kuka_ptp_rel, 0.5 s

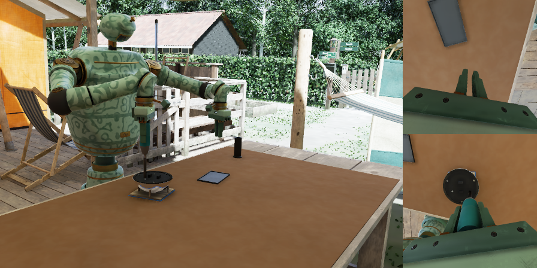R joints 76 39 -63 104 125 -133 77, 484 -191 224, 1 1 -100, 51 -86 0, 37. L joints 67 52 -61 103 114 -121 -18, 479 287 168, 0 0 -100, -97 25 0, 12. Torso joints 324. Base. Camera 1463 -1126 522, -60 78 -20, 79 61 3

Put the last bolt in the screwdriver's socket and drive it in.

R: PTP_REL {A1 -0.68, A2 -0.02, A3 0.17, A4 -0.10, A5 -0.86, A6 0.39, A7 -0.55}
R: GRIP(27.3)
